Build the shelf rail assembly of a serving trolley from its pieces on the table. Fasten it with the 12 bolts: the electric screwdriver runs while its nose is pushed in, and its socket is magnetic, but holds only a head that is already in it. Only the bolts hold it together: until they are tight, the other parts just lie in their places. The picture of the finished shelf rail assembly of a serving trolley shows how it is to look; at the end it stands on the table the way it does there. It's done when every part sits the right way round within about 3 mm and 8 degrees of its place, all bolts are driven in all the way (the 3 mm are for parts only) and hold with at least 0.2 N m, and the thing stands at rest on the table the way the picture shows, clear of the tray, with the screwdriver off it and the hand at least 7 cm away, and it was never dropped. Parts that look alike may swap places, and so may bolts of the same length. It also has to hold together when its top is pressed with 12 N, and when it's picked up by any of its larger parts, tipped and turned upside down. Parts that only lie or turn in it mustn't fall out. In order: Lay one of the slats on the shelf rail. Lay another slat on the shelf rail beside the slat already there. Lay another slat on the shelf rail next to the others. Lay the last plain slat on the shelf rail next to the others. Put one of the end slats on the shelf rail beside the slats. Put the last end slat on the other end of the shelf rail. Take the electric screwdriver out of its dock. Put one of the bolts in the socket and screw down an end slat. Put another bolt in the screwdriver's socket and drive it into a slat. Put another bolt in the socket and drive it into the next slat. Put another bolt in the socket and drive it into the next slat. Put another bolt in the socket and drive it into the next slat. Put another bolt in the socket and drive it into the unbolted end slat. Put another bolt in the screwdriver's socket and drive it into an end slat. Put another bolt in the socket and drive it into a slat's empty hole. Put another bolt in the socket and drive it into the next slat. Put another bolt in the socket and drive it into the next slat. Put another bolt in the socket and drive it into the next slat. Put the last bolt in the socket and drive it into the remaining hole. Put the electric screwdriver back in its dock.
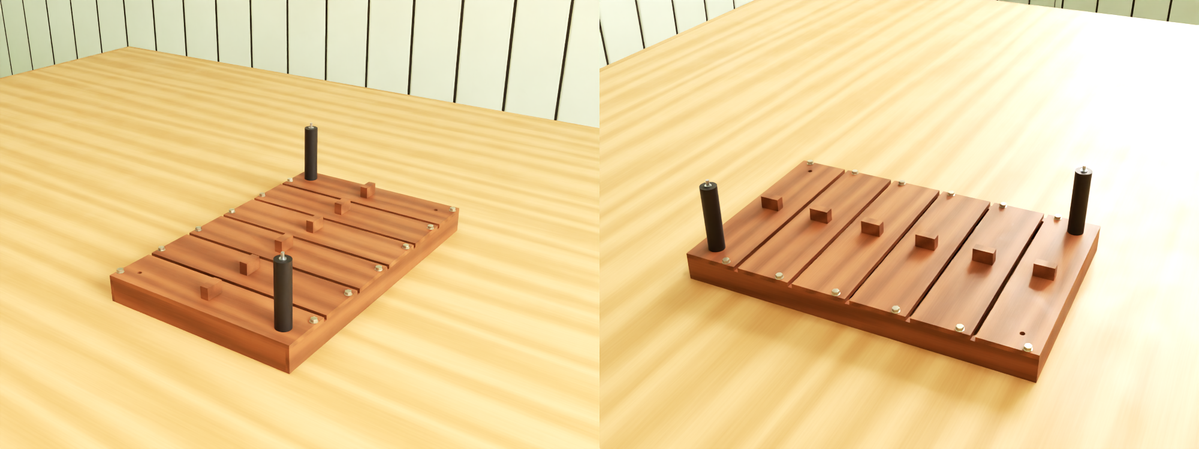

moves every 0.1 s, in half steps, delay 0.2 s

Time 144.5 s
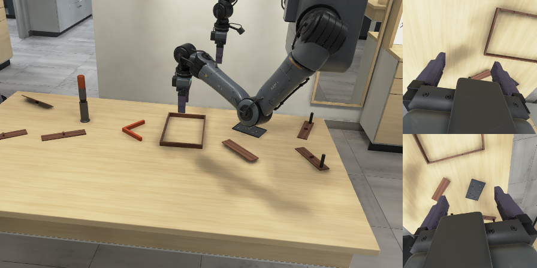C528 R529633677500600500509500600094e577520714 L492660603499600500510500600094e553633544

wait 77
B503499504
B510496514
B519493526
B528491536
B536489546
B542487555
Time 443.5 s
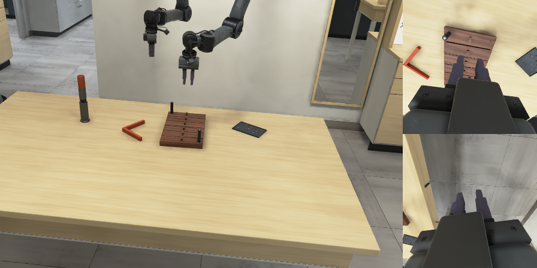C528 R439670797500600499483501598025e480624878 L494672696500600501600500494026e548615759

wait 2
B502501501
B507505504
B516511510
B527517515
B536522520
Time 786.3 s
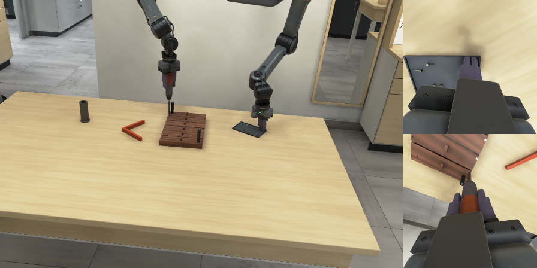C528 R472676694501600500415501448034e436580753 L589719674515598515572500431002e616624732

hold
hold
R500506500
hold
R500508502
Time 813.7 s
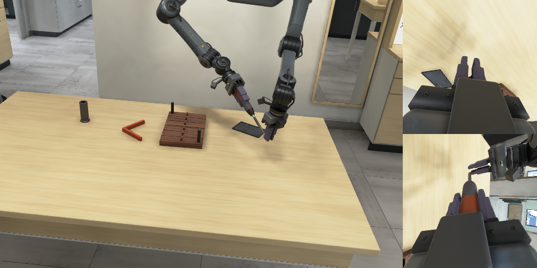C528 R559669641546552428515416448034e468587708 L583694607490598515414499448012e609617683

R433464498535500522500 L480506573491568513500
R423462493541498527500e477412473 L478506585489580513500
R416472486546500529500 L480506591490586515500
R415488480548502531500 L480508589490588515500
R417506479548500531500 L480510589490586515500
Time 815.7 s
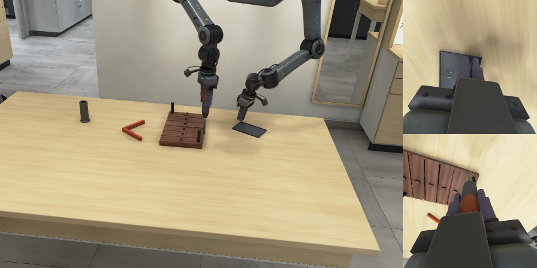C528 R516668633500600500540500408034e483560687 L563713688483598512557500582008e644623713

hold
hold
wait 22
R498502498
R496506496
R494508497
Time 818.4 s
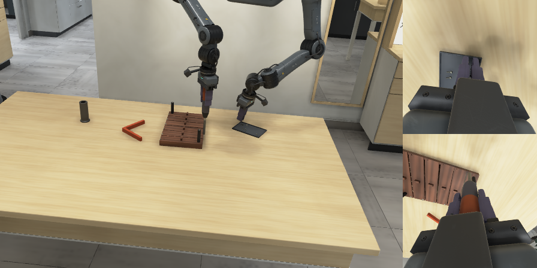C528 R515669633500600500540500408034e483561687 L563713688483598512557500582008e644623713

R494510497
R496512496
R498510498
R498506500 L500500498
R500504500
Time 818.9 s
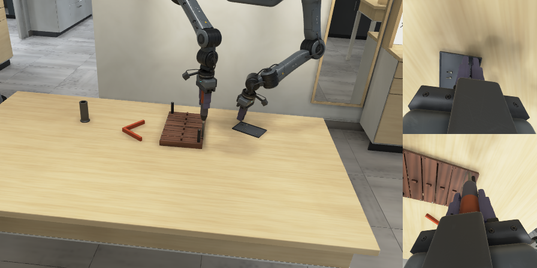C528 R514672633500600500540500408034e484563687 L563713688483598512557500582008e644623713

R500502500
R502500500
hold
hold
hold
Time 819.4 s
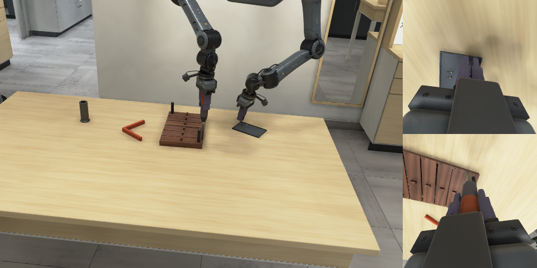C528 R514673633500600500540500408034e484564687 L563713687483598512557500582008e644623712

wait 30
R500498498 L500502500
R500498496502500500500 L500508500
R500500496504500500500 L500514498
R499500494504500500500 L500518496500498500500
R499498492506500499500 L500520498
R499498492506500499500 L500520502
R499500492506500499500 L500516500
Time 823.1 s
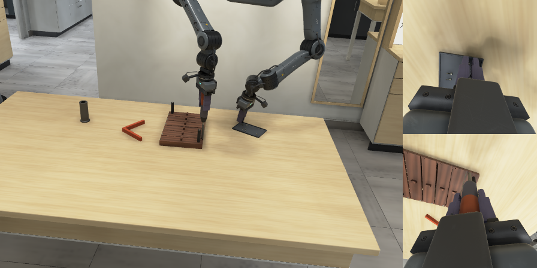C528 R514674632501600502540502408034e487564686 L563716687483598512556500583008e644623711

R499500492 L500508500
R499500492504500500500
R499500492506500499500 L500502500
R499498492506500501500 L500502500500500500492
R499498492506500501500
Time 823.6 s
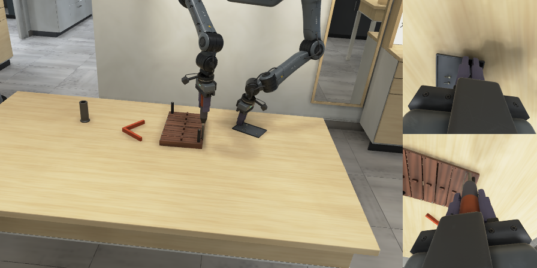C528 R514674630501600508540506409034e495566685 L563719687482598512556500583008e643624711

R497502494506500499500e548512498
R497502494506500499500
R499500494
R501498494504500502500
hold
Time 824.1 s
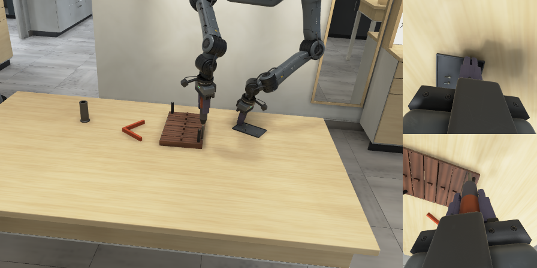C528 R513675628502599513540511409034e509570685 L563719687482598512556500583002e643624711

R502500500
R502504504496500500500
R501504506494500501500
R497504512e454498499
R497504512496500498500
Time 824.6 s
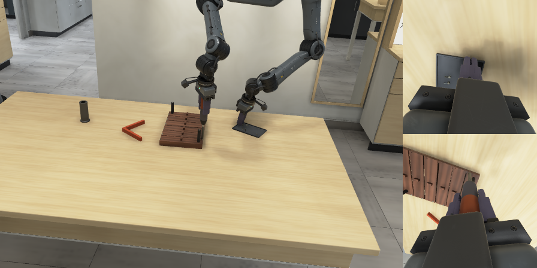C528 R514675627501599514540512409034e514572686 L563719687482598512556500583002e643623711

R497498510494500499500
R499496510494500499500
R499500512494500499500e445506514
R501502512494500501500
R499502510494500501500
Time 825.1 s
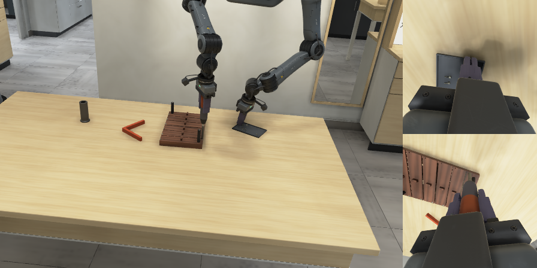C528 R514675629501600508540507409034e496571686 L563719687482598512556500583002e643624711

R499500510494500499500
R499502510494500499500
R501504508496500500500
R500506504
R498508502
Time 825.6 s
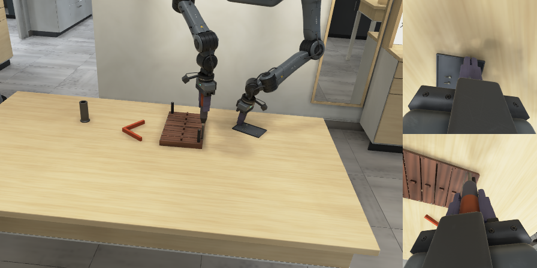C528 R514675632500600501540501408034e485572690 L563719687482598512556500583002e643623711

R498508502
hold
hold
R498508502
hold
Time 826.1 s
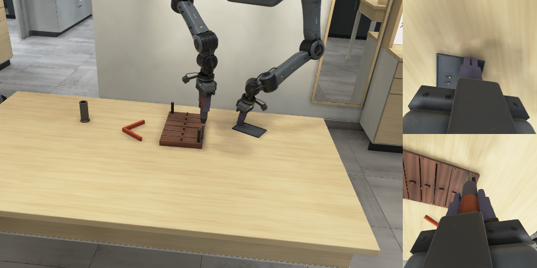C528 R514675632500600501540501408034e485572690 L563719687482598512556500583002e643623711

hold
R500506502
hold
R498508504
hold
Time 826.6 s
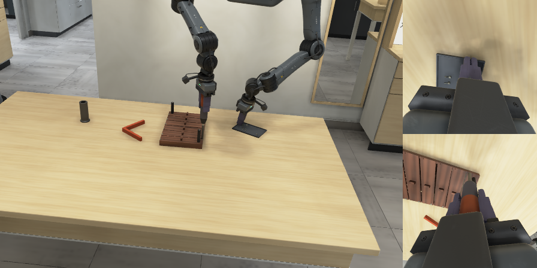C528 R514675632500600501540501408034e485572690 L563719687482598512556500583002e643623711

hold
hold
R500506502
hold
R500508502
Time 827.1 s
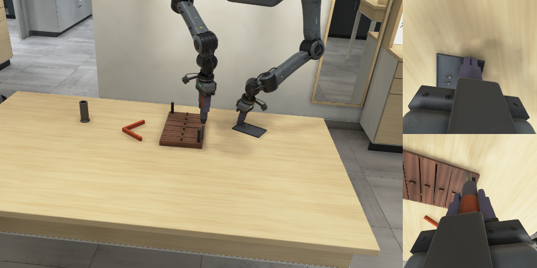C528 R514676632500600501540501408034e485572690 L563719687482598512556500583002e643623711

hold
R500508502
hold
hold
R500508502498500500500
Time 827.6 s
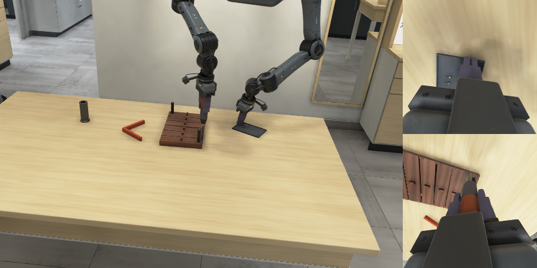C528 R514676632500600501540501408034e485573690 L563719687482598512556500583002e643623711

hold
R500508502
hold
hold
hold
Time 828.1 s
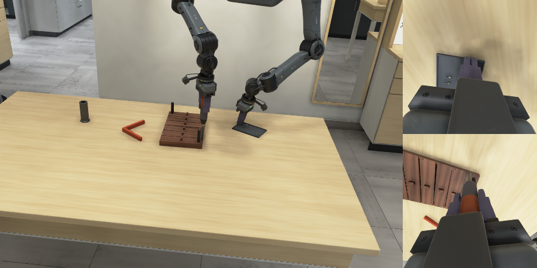C528 R514676632500600501540501408034e485573690 L563719687482598512556500583002e643623711

hold
hold
hold
hold
hold
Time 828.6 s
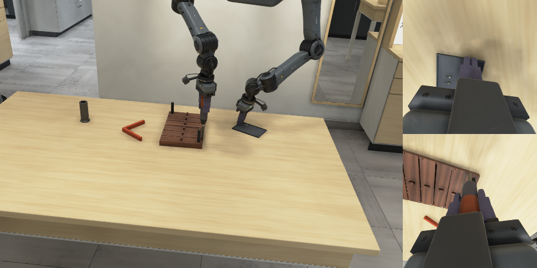C528 R514676632500600501540501408034e485573690 L563719687482598512556500583002e643623711

hold
hold
hold
hold
hold
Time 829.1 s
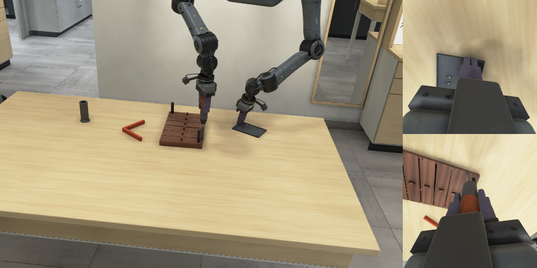C528 R514676633500600501541500409034e485573690 L563719687482598512556500583002e643623711

hold
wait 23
L500496500
L500490498500498500500
R498502504 L503478490502490498500
R497498506496500498500 L508468479506478497500
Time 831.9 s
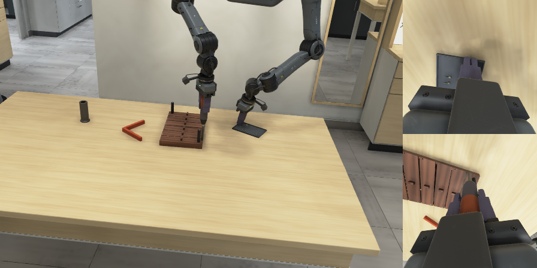C528 R514676633500600501540500408034e485573690 L563719687482598512556500583002e643623711

R493500511493500495500 L509458459507460495500
R488500518489500491500 L511454438511444491500e460510537
R485502524485500490500 L515460422513430488500
R481504528480502486500 L516468416514420486500
R479504531480502486500 L522474411514416486500
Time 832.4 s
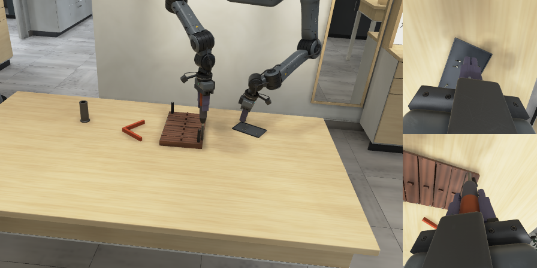C528 R513676635504600495540493409034e476573694 L565709678482598512529493595002e639625717

R479506529480500486500 L524480411514414486500
R481506528482500488500 L526484408514414484500
R485508528482500488500 L523484407514414484500
R488506521487500489500 L523482405512414484500
R492500515491500493500 L523482405512414484500
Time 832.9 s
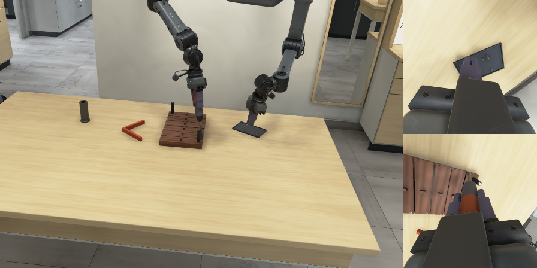C528 R507677643517595474537469412034e454576712 L571702654484598514451480585002e620626718

R497488506496500496500 L521484405510416485500
R500476500498498498500 L519484405510416483500
R515464494495496495500 L521486407510414483500
R532456494491496489500 L523486407510416485500
R553456492486496482500 L521488419509424487500
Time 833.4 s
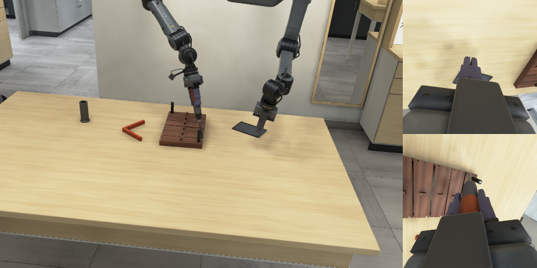C528 R506676646523591466535460416034e447576720 L577698628487598514403485518002e611623702

R573462485481492476500 L518488431507436487500
R585476484477490473500 L514492450505452489500
R589488486476492471500 L510494465503468494500
R591498485476492471500e525542503 L506498483502484496500
R595504483474492471500
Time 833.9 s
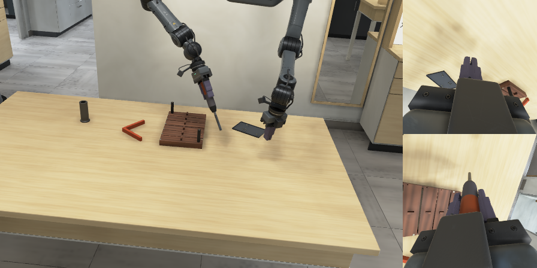C528 R522666643541580455532442425034e446579724 L582694608490598515412498452002e609617684

R589508484477492475500
R579512485479494478500 L500500500
R561510485484496482500
R539506491490496487500
R520502496495498495500
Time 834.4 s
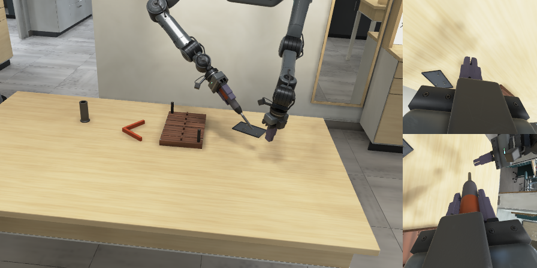C528 R546668639562556444519421442034e456592724 L583694606491598515416500446002e609616682

R506500499498500498500
hold
hold
hold
hold
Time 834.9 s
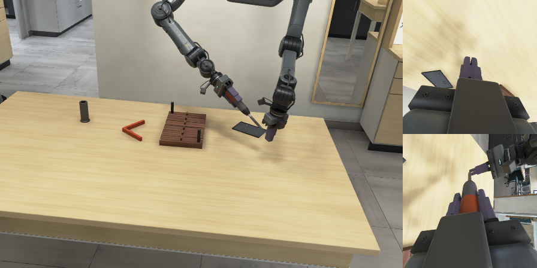C528 R552669638565550443515418446034e460596724 L583694606491598515416500446002e609616681

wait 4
R500500500498500498500
hold
R500498500
R500498496
R501500492
R507506487
R512510482500500500500
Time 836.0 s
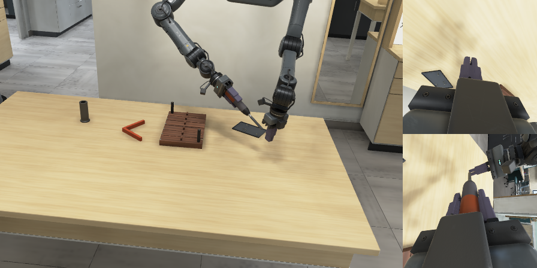C528 R552669637566549443515417446034e460596724 L583694606491598515416500446002e609616681

R514512480
R514512480
R510512483
R505508487 L500498500
R501504492
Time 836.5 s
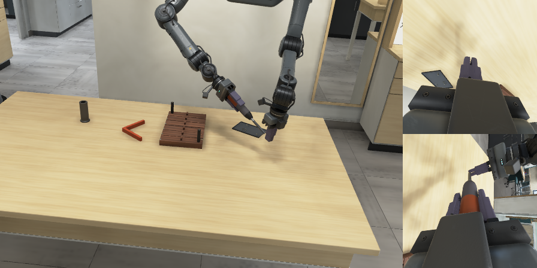C528 R555672633566549443515417446034e466598720 L583694606491598515416500446002e609616681

hold
R502498498
R502498500
R504498500
hold
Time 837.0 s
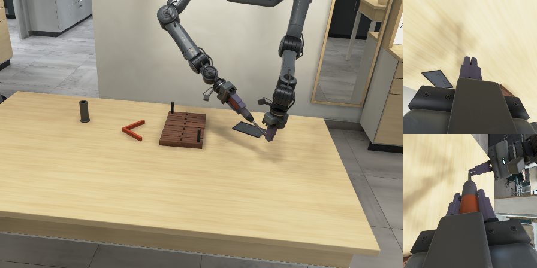C528 R556673631566549443515417446034e468598719 L583694606491598515416500446002e609616682

R509500505498504502500
R516500512496510504500
R522500520505526495500e509522521 L498498502500500502500
R527500523522544477500
R528500519532552462500
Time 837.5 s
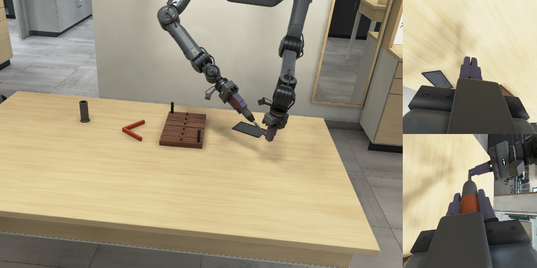C528 R557673632562550439515417446034e468600720 L583694605491598515416500446002e609616681

R524500515531552456500
R517500510533546452500
R508500503534540448500
R502500500534536446500
R502500500534536446500
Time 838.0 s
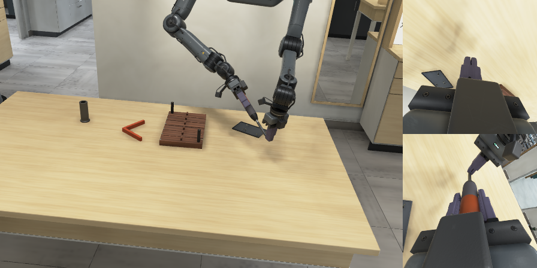C528 R564673637547551427460438432034e475611732 L583694606490598515416500446001e609616682

R504500500534536446500e519516524
R504500500534536448500
R502496496521526459500 L500502498
R500498500508510483500
R500498500495494507500 L500498500
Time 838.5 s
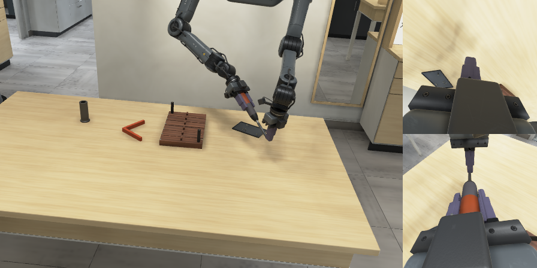C528 R564673637547551428418493443034e481616740 L583694606490598515416500446000e609616682

hold
hold
hold
hold
hold
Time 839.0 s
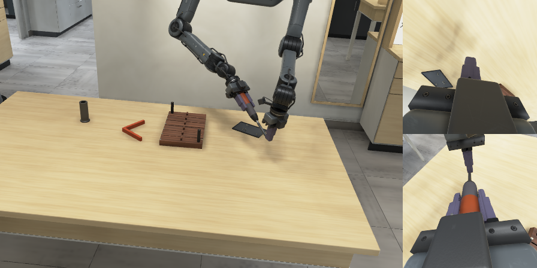C528 R564673637547551428417497444034e481617741 L583694606490598515416499446000e609616682

L500500500
L500500500500500500514
L500500500500500500512
hold
hold
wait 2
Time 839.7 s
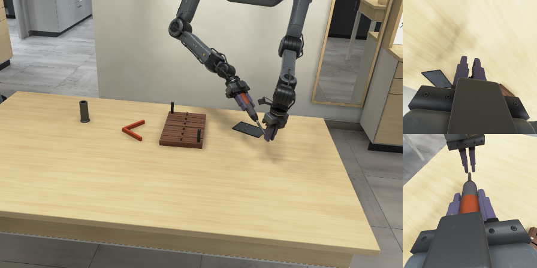C528 R564674637547551428417497444034e481617741 L583694606490598515416500446014e609616682

hold
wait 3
R498496500
R496494504
R495492507
R493490513
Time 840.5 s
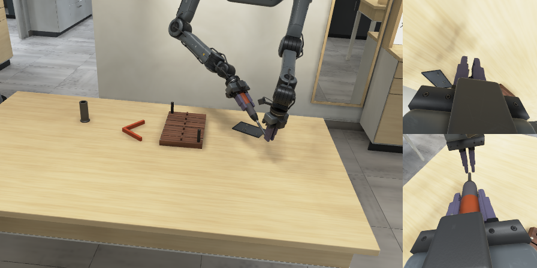C528 R564673637547551428417496444034e481617741 L583694606490598515416500446012e609616682

R492488515
R490486515
R489486513
R493490511
R497492506
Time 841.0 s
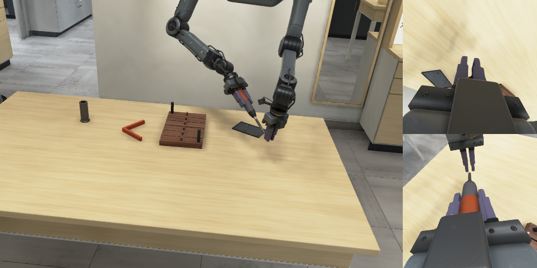C528 R562670641547551428417497444034e478616744 L583694606490598515416499446012e609616682

hold
hold
hold
hold
hold
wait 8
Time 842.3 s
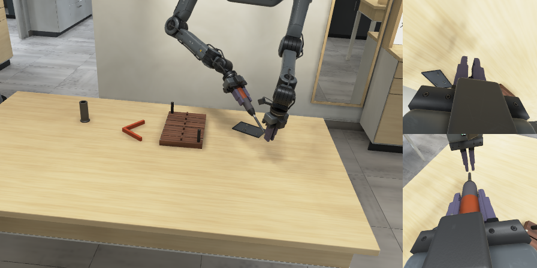C528 R561669642547551428417497444034e476616745 L583694606490598515416500446012e609616682

hold
hold
hold
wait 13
R498498500500500502500 L500500502500500500497
R490494503501496508500 L499500510498500498506
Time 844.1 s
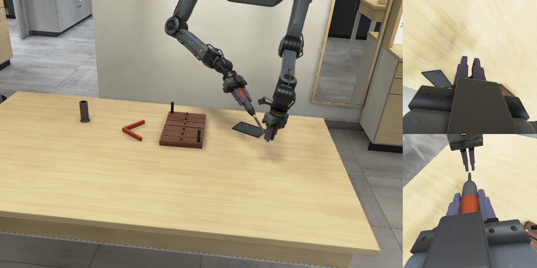C528 R561669642547551428417497444034e476616745 L583694606490598515416500446012e609616682

R480486504500490518500 L499502522493498495500
R463476510502482532500 L499506544489498491500
R451468516505472544500 L499508564487498489500
R441468515508462553500 L499512581482496486500
R435470510509456559500 L500516587478494484500
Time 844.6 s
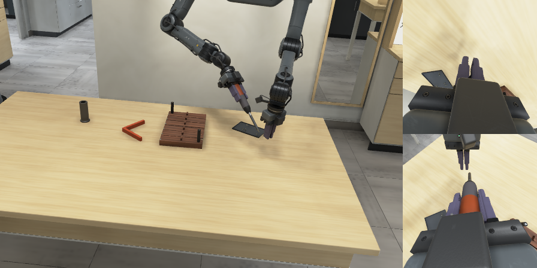C528 R555666644543561434426482435034e471613743 L583694613495599509416500446008e611620690

R432472506511450561500e467436423 L503524592478494484500
R432480504515444559500 L503530594478496484500
R432488502518442552500 L503538592478496484500
R432500502520440548500 L503544592478496486500
R434514502523436546500 L502546584480496488500
